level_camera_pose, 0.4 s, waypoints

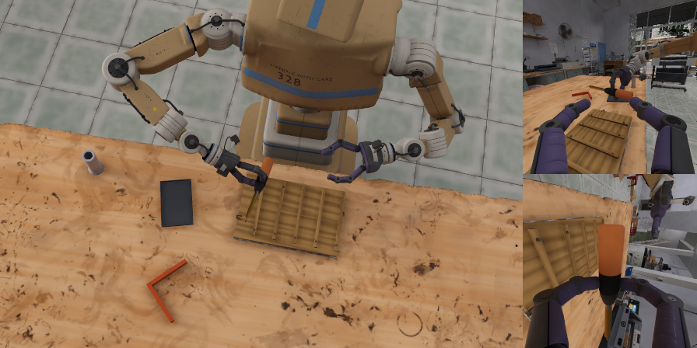R 39 1586 600, 86 37 -35, 36 -93 -10, 23, tips 0 -20 130, 0 19 130. L 223 1527 632, -98 0 -21, -21 0 98, 58, tips 0 38 146, 0 -37 147. Base. Camera 1742, 2 93 37, 100 -2 0
R510896400586537465536407490023t500500500i500500500 L556882408402500479479500598058t500500500i500500500 B500500500

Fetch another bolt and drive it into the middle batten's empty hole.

R518895401587521456503408461008t500512494i500481489
